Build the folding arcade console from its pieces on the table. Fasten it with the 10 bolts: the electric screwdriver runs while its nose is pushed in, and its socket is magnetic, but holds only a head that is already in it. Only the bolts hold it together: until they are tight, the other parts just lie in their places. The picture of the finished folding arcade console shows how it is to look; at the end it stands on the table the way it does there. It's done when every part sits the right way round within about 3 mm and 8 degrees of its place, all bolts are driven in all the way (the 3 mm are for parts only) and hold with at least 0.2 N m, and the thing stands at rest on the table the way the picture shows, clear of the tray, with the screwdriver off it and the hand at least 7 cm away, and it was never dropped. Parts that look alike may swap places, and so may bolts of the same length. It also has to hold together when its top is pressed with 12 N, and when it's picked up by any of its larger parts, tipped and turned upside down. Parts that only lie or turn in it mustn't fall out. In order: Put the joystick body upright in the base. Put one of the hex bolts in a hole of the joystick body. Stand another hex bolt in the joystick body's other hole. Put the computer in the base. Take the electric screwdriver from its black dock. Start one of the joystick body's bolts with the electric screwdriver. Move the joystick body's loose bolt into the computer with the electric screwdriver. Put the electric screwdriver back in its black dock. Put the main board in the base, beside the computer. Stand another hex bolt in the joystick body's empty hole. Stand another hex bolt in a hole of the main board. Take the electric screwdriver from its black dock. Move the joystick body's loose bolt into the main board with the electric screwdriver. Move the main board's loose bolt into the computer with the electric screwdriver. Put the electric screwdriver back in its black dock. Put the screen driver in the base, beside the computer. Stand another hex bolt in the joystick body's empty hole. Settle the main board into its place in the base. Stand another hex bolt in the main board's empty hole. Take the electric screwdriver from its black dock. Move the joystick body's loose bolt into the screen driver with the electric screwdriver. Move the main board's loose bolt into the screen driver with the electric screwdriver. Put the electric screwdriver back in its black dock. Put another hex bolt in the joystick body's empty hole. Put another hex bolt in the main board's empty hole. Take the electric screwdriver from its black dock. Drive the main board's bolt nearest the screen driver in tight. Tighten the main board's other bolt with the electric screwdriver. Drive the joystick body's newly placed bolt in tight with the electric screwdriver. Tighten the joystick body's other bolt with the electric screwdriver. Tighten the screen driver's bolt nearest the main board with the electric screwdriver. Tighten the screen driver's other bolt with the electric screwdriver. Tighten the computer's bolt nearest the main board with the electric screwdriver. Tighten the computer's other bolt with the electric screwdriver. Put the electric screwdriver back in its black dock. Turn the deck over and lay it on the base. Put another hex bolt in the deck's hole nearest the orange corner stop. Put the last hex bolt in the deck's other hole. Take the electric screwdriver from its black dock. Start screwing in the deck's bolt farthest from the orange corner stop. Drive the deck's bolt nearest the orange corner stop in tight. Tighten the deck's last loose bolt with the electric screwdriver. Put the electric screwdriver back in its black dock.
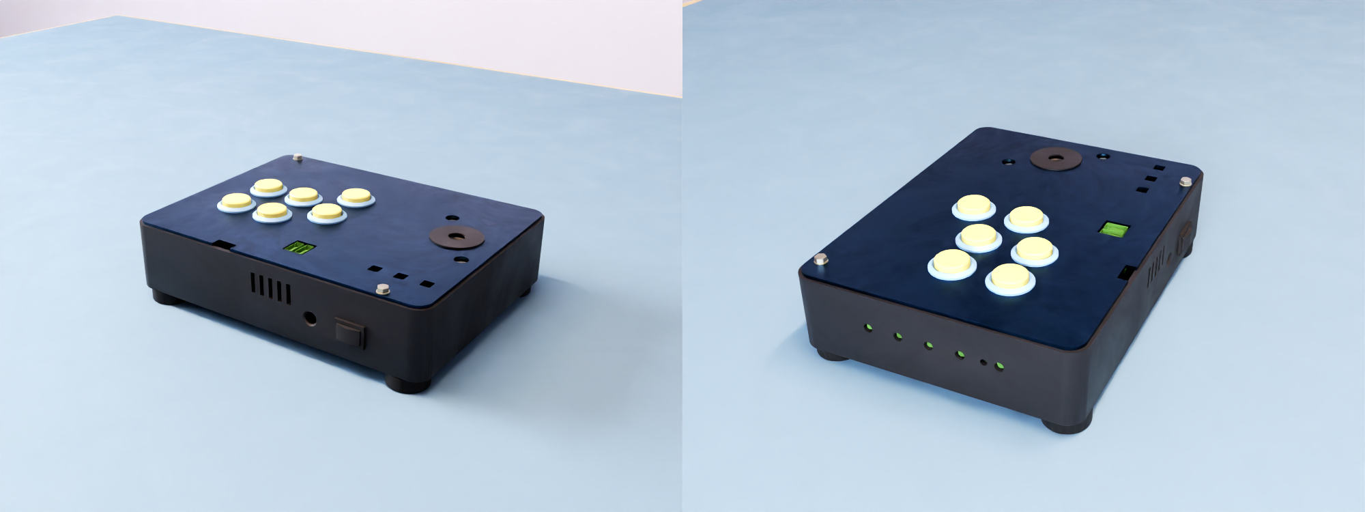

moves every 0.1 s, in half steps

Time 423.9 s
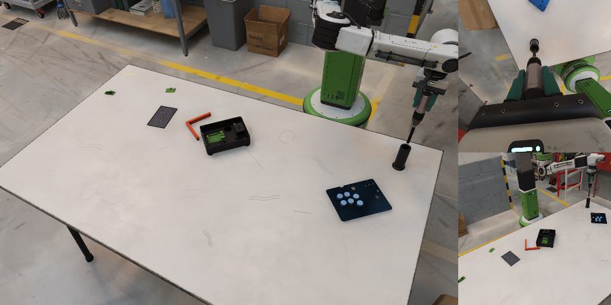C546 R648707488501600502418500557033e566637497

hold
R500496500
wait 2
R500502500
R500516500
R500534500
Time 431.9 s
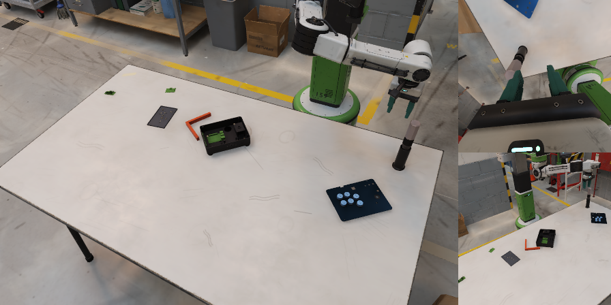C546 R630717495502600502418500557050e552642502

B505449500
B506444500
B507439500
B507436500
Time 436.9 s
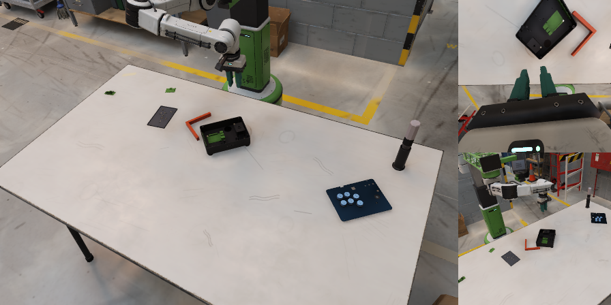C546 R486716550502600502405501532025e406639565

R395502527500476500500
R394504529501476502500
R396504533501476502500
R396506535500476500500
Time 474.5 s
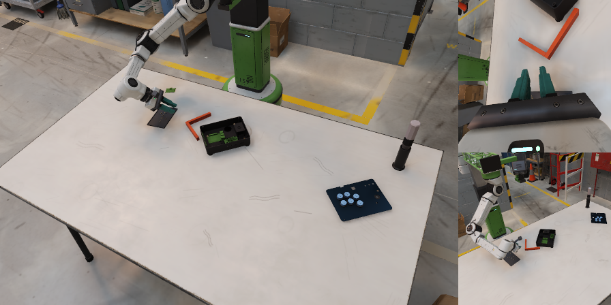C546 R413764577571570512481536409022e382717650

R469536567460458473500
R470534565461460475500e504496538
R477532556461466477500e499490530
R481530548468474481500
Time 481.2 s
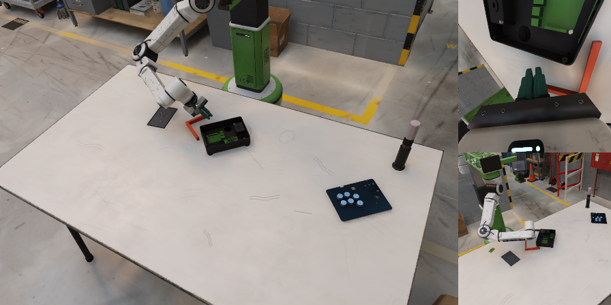C546 R457767562543588521426548453006e384716617

R580488450524546535500
R583488451523546536500
R582486454521548537500
R580486455518548536500e579484390
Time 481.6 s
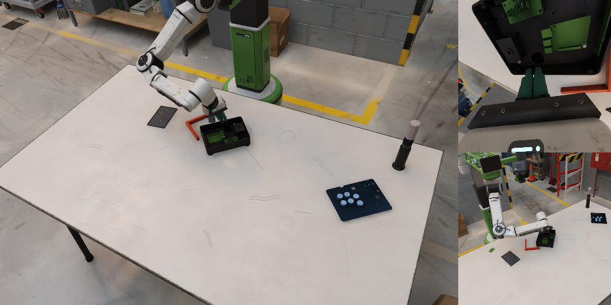C546 R475764552527593525405530489006e396713591

R577488457515544533500
R568490461511540530500
R555490467506534526500
R547492474505528522500
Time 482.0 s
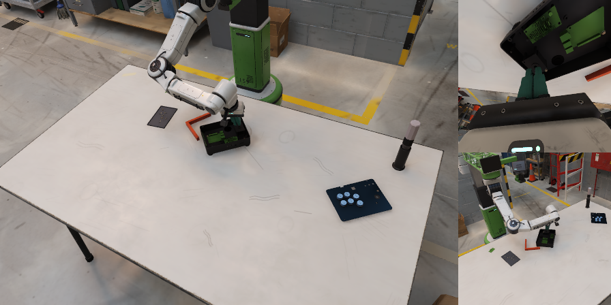C546 R489762543513595528402507520006e413709573

R531502482503518514500
R515512490501508506500
R503512496501504502500
hold
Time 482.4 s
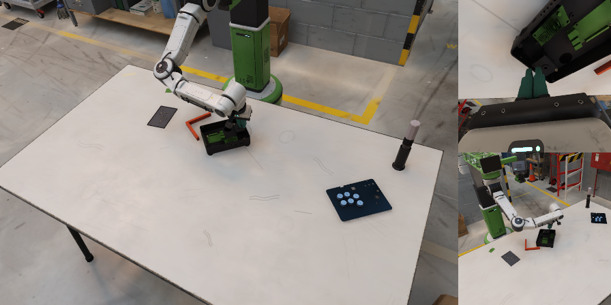C546 R494764541508595529404500529006e419708568

hold
hold
hold
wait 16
R500502500
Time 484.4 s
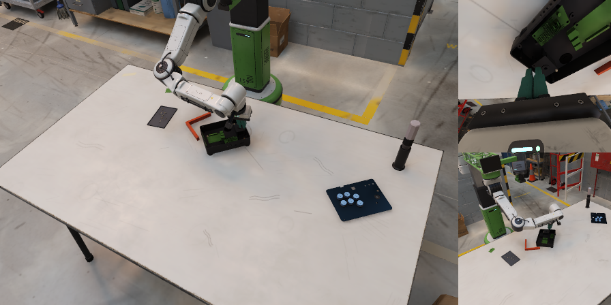C546 R494764541509595529404500529006e419708568

R500514500
R501526497
R501528497
R499522498
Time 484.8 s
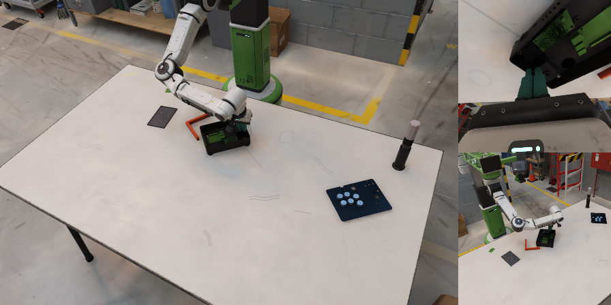C546 R494769540508595529404500529006e420709569

R500512500
R500504500
R499502498
R499502498
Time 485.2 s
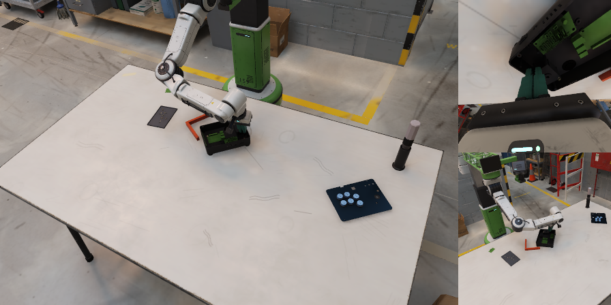C546 R493770540509595529404500529006e420710569

R500502500
R500502500
R500502500
R500502500
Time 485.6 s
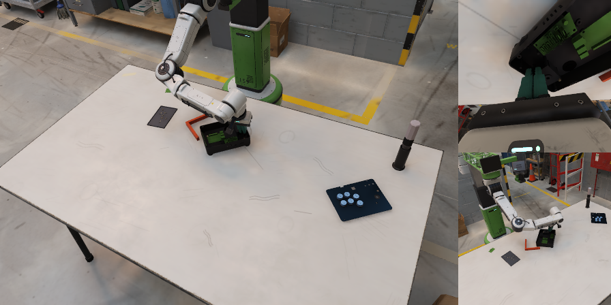C546 R494771540509595529404500529006e420710569

R498502501
R498502501
hold
hold
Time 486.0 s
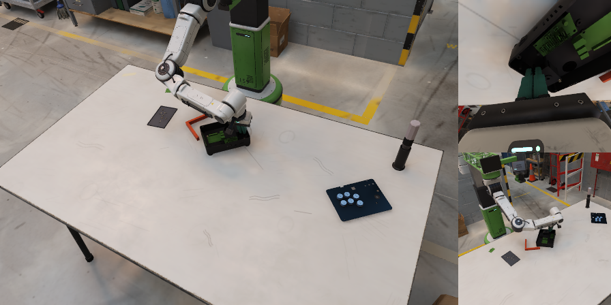C546 R493771540509595528404500529006e420710570

hold
hold
hold
hold
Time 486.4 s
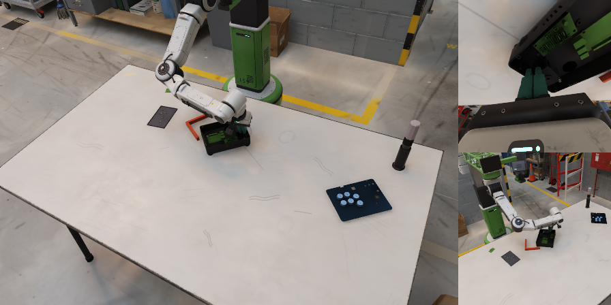C546 R493771540509595529404500529006e420710570

R500500500500500500504
hold
hold
hold
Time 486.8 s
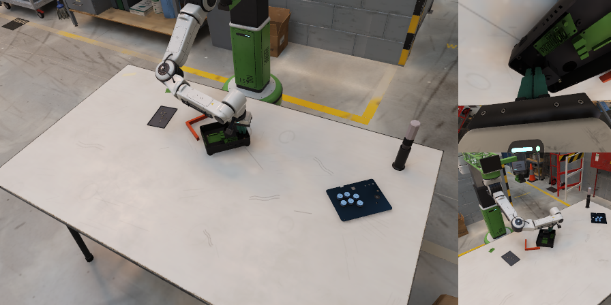C546 R493771540509595528404500529010e420710570

hold
hold
hold
hold
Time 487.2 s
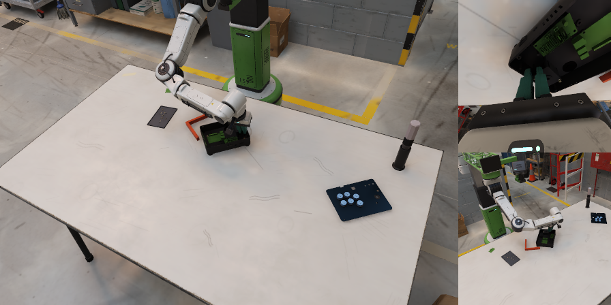C546 R493771540509595529404500529010e420710570

hold
hold
hold
hold
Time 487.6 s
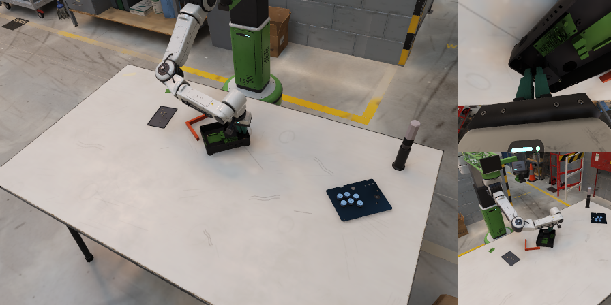C546 R493771540509595529404500529010e420710570

hold
hold
hold
hold
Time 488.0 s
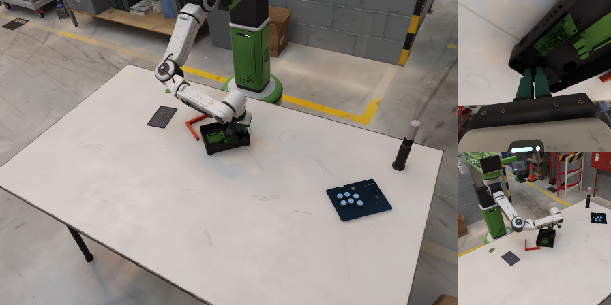C546 R493771540509595529404500529010e420710570

hold
hold
hold
hold
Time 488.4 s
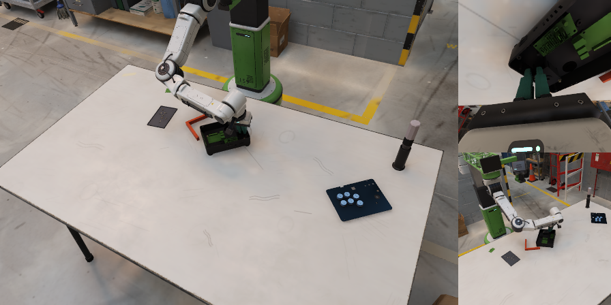C546 R493771540509595529404500529010e420710570

hold
hold
hold
hold
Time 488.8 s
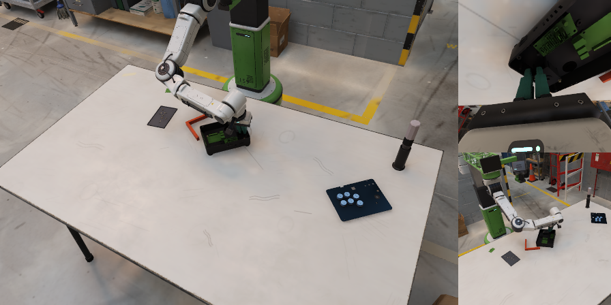C546 R493771540509595529404500529010e420710570

hold
hold
hold
hold
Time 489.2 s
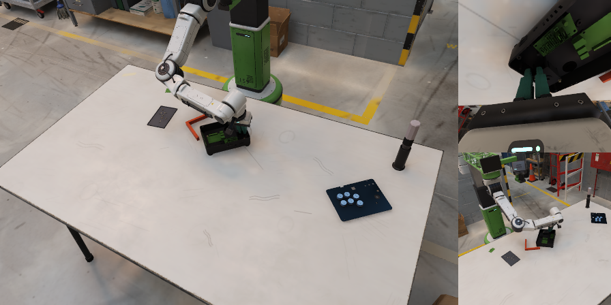C546 R493771540509595529404500529010e420710570

hold
hold
hold
hold
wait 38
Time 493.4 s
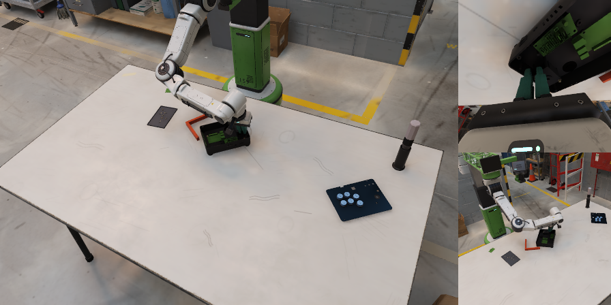C546 R493771540509595529404500529010e420710570

R500494500
R499480503
R495468507499496498500
R486458521495490491500e469498518
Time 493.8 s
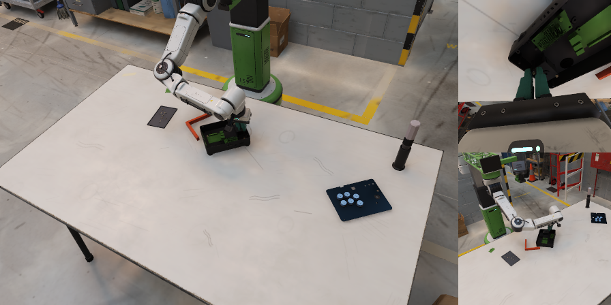C546 R492767541509596528404501527010e419709569

R477458539492482484512
R463470559488474477500
R452484574486468473500
R445488577483466471500
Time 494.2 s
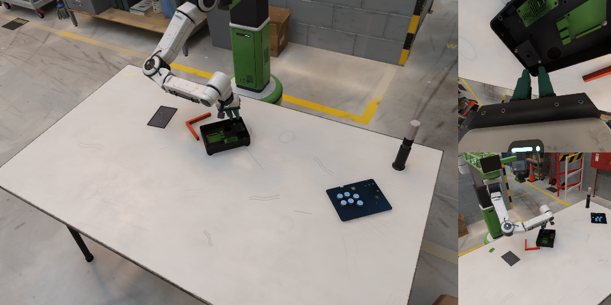C546 R484761554521595521402520506022e404712582

R441488577480464470500
R432492575478462471500e417514632
R426498567477460472500
R417504558474462471500
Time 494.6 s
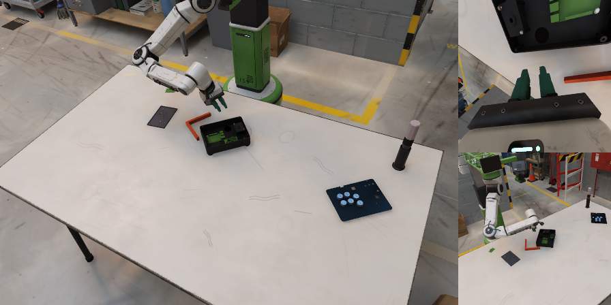C546 R469760569537592513412539474022e386714610

R411510550472462472500
R410514539471464474500e468488653
R410514530470466477500
R410514526469468478500
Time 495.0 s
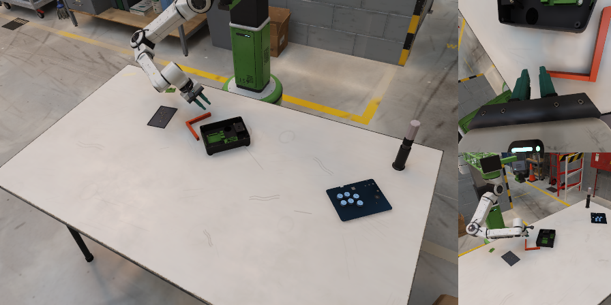C546 R450762577552586504430545444022e378712642

R410514526469468478500e507492611
R406514527467468479500
R406516527465468480500
R406518527463470481500
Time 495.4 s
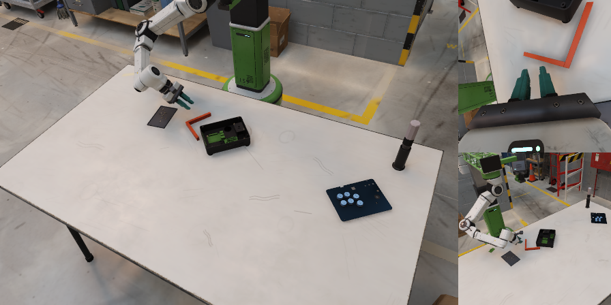C546 R430766582564576497452537420022e380710664

R408518526461472481500e526514552
R406518527461474481500
R408518526462474483500
R413518524463476485500
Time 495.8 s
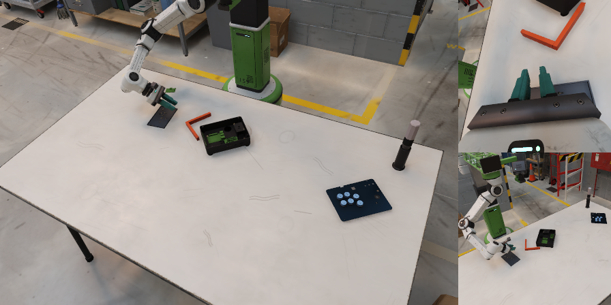C546 R410770588575565490472517405022e385712672

R424518518467480488500
R438520516473486491500
R455522514479490495500
R477522507489494496500
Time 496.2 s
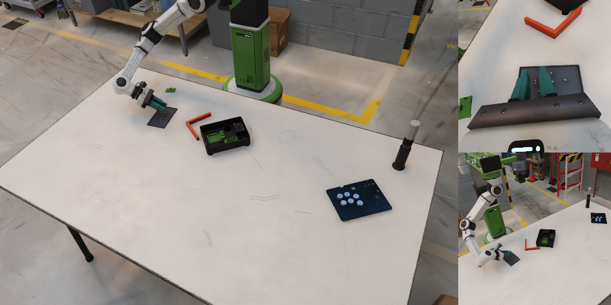C546 R397774592580558486482501402022e386715670

R494520501
R500512500500498500500
hold
hold
hold
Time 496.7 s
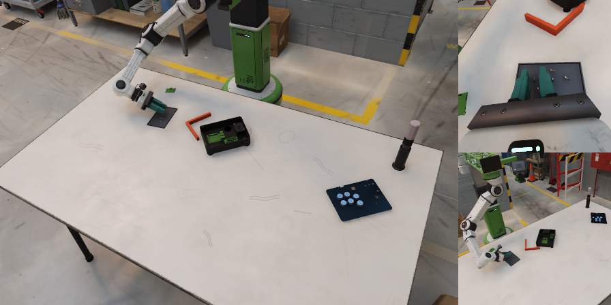C546 R397776592581557486483500401022e386716669

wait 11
R501502502500500500492
R502508504
R504514504500498500500
R504514504
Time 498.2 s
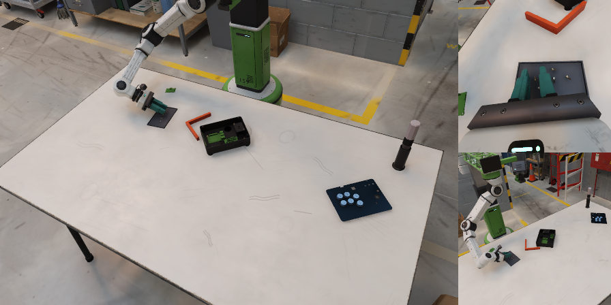C546 R398778592581557487484500401022e386716669

R503512501
R500506500498500501496
R500504500
R500502500
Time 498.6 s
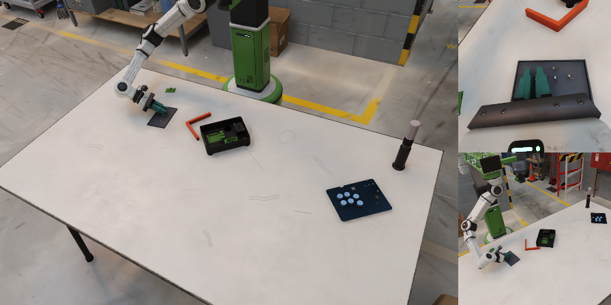C546 R398780592581557487484499401011e387717668

hold
R500500500500500500495
R500500500
R500500500500500500497
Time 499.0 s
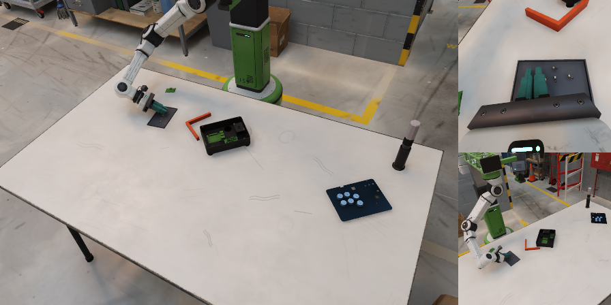C546 R398780592581557487484499401006e387717668

hold
hold
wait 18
R502494499503500501500
R505478497504502500500
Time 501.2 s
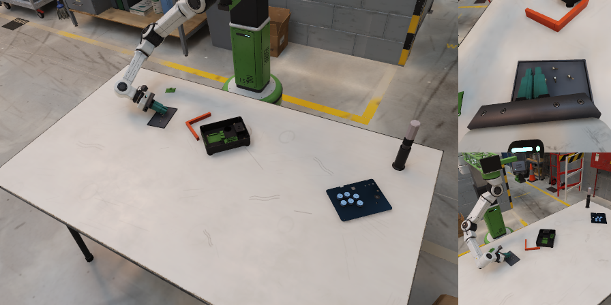C546 R398779592581558487484501401006e387717668

R514466493510506502500
R532466484521514503500
R549472473535520502500
R561476465545528504500e493492490
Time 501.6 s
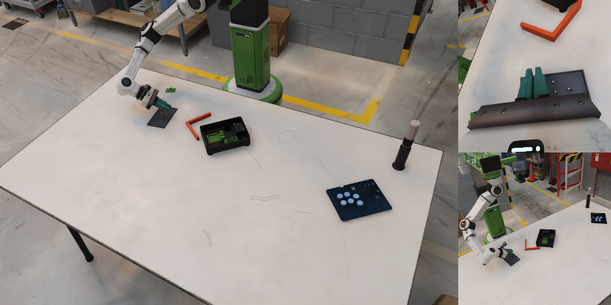C546 R406772588578561490473519406006e385714670

R569478463550532506500
R575480462553536507500
R578482460553538507500
R578480458552540510500
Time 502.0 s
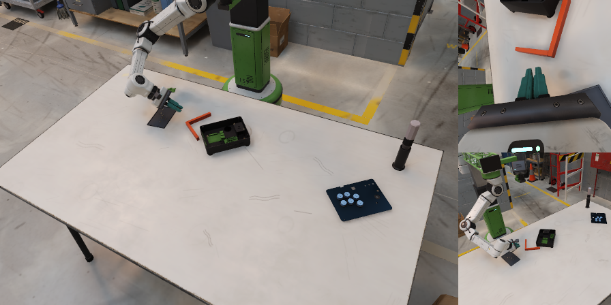C546 R422768579572569495448549430006e382712664

R578480458550540510500
R576480459550542510500e479490437
R577482461548544511500
R577482461548544511500
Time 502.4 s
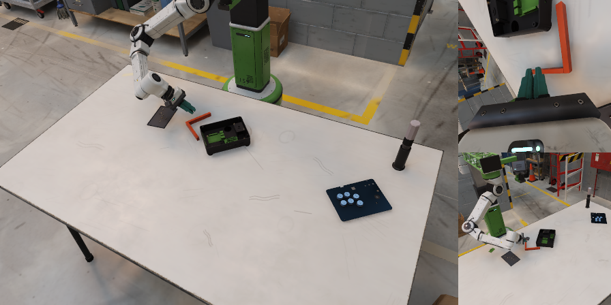C546 R439764571565576500428563471006e377709651

R574482460547544512500
R569484458545546513500
R565486456546546515500
R561488453544546516500e508490393
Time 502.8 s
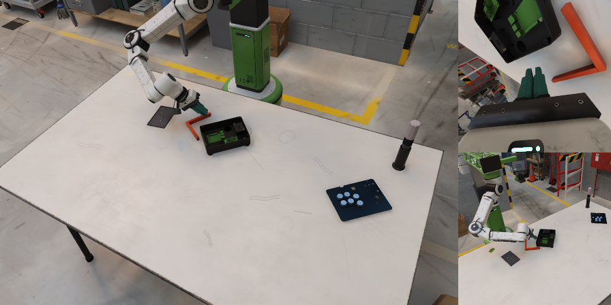C546 R453761561558581507419557517006e375705630

R557492444542548517500
R550498439540550518500
R543502434540550518500
R534506426539550520500
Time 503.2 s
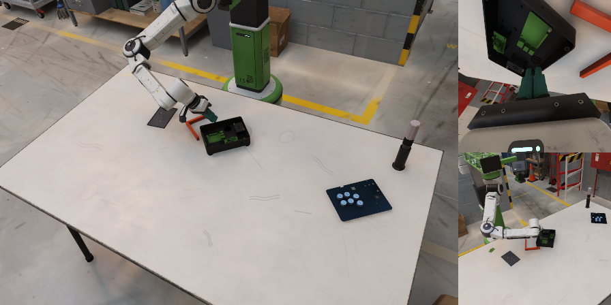C546 R464761548551585513427534560006e380702606

R531510424538548521500
R528510427532548519500
R524506436527544518500
R516504447523534515500
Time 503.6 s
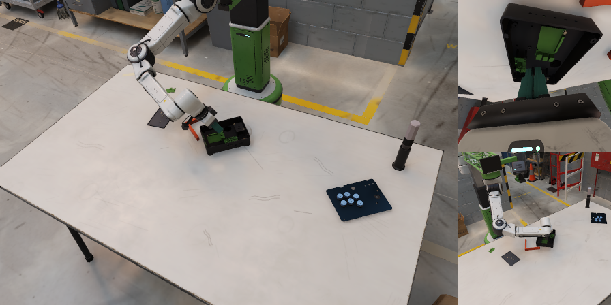C546 R469763533544588518449508585006e390698586

R511508461517524512500
R506514477508516507500
R502516490504508503500
R501510497501502502500
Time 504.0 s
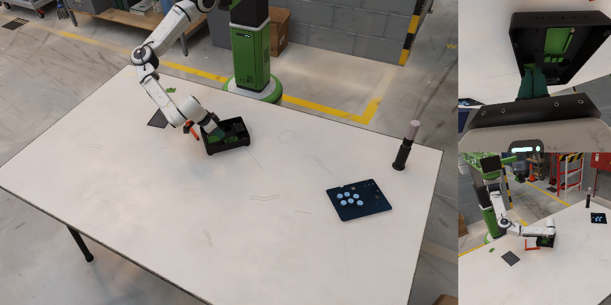C546 R470766529542589520457500590006e395698580

hold
R500498500
hold
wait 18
R500504500
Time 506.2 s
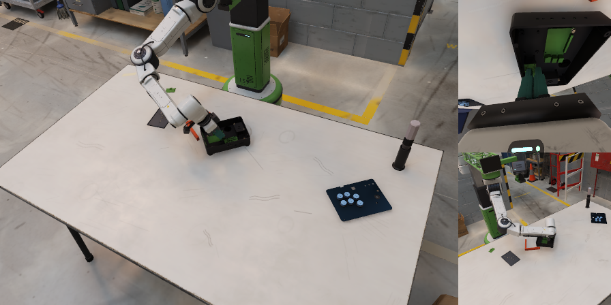C546 R470766529541589520457500590006e395697580

R498518501
R498530501
R501530502
R501522502
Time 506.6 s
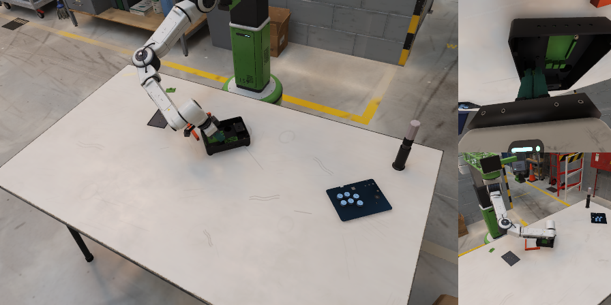C546 R470771529541589520457500590006e396700580

hold
R500504500
R500502500
R500502500
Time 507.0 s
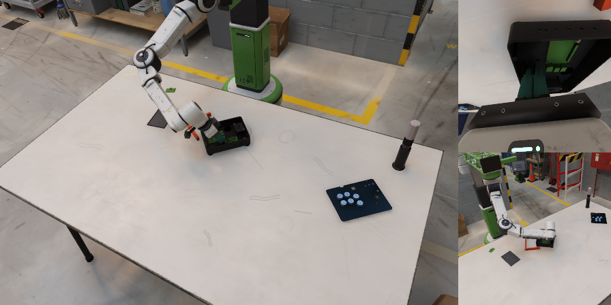C546 R470773529541589520457500590006e397701580

R502502499
R502502499
R500502500
hold
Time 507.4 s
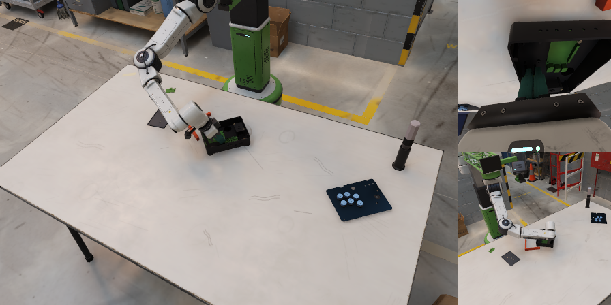C546 R470773528541589520457500590006e397701580

R498502501
R500502500
hold
hold
